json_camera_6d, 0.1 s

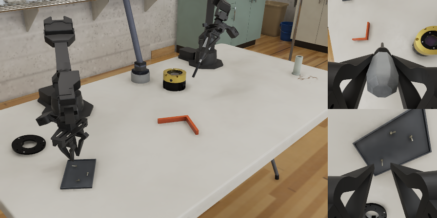R -293 151 1139, -2 89 45, -32 42 -85, 30. L 191 -277 1577, -41 91 -1, -28 -11 95, 33. Camera 703, 2 -89 -45
{"right": {"position": [-0.293, 0.151, 1.139], "rotation": [0.948, 0.162, -0.274, -0.318, 0.423, -0.849], "gripper": 0.030}, "left": {"position": [0.191, -0.277, 1.577], "rotation": [-0.868, -0.391, -0.306, -0.284, -0.115, 0.952], "gripper": 0.033}}

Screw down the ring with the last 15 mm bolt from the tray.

{"right": {"position": [-0.297, 0.146, 1.137], "rotation": [0.946, 0.160, -0.282, -0.324, 0.422, -0.847], "gripper": 0.030}, "left": {"position": [0.191, -0.277, 1.577], "rotation": [-0.868, -0.392, -0.305, -0.283, -0.114, 0.952], "gripper": 0.029}}
